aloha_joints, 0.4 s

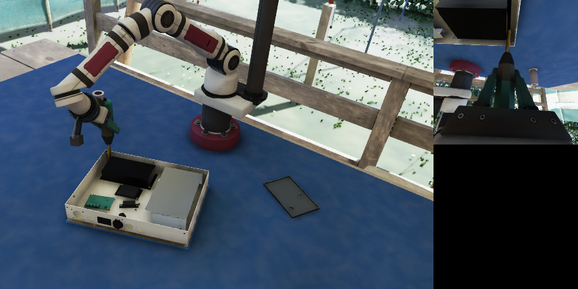R joints 12 50 74 -54 113 120, 336 -147 142, -62 -18 -76, 28 -96 0, 34. Camera 969 546 768, -71 -39 -58, -54 84 9
[0.211, 0.873, 1.294, -0.950, 1.972, 2.086, 0.42]

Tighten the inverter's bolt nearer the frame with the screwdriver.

[0.208, 0.875, 1.290, -0.961, 1.982, 2.087, 0.00]
